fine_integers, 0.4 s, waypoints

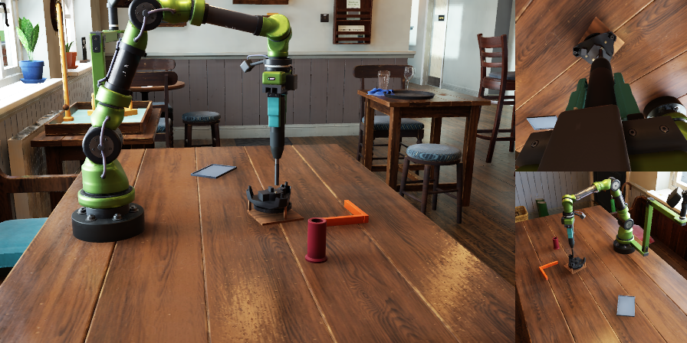R 418 44 253, 0 0 -100, -45 -89 0, 36. Camera 201 -1313 489, 12 96 -26, 99 -12 0
41805,4425,25304,-30563,7261,-17,3639

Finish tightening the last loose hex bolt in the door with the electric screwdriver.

41599,4228,23618,-30568,7251,-19,25
